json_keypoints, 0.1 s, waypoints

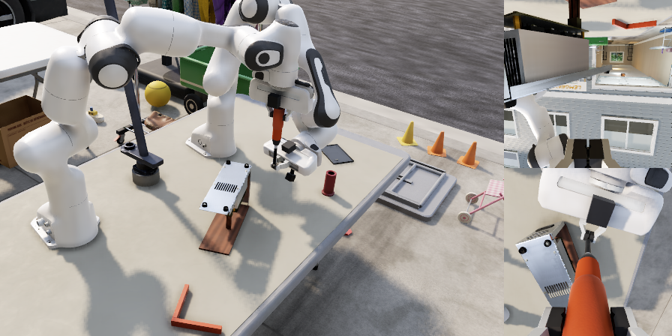R 474 131 381, 0 2 -100, 99 11 0, 35. L 476 142 194, -17 -97 -19, 99 -17 0, 2. Camera 1164 -1007 1012, -48 70 -53, 80 59 6
{"right": {"points": [473.7, 128.5, 500.9, 446.7, 127.8, 380.8, 501.0, 133.6, 381.0]}, "left": {"points": [495.9, 257.6, 216.9, 486.7, 139.7, 193.7, 465.3, 143.4, 193.7]}}

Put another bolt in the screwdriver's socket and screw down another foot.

{"right": {"points": [473.0, 127.7, 501.1, 463.6, 130.3, 381.1, 483.6, 129.2, 381.1]}, "left": {"points": [495.8, 258.2, 217.0, 485.8, 140.5, 193.7, 466.1, 143.8, 193.7]}}
